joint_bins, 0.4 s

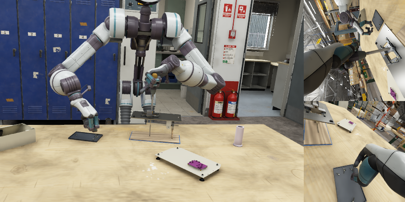R joints 32 45 -18 96 63 -62 -16, 669 -336 46, -6 11 -99, 85 52 0, 0, tips 24 46 133, 27 71 135, 9 55 93. L joints 49 35 -50 126 11 -47 -34, 672 -16 274, 91 3 -41, -6 99 -8, 0, tips 85 -118 98, 31 -40 85, 7 -42 73. Torso joints 518. Base. Camera 1966 -312 532, -95 20 -24, 19 98 6

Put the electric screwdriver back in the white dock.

128 128 128 128 128 128 128 0 128 128 128 128 128 128 128 128 128 131 128 129 130 131 125 128 0 128 128 128 128 128 128 128 128 128 128 128 128 128
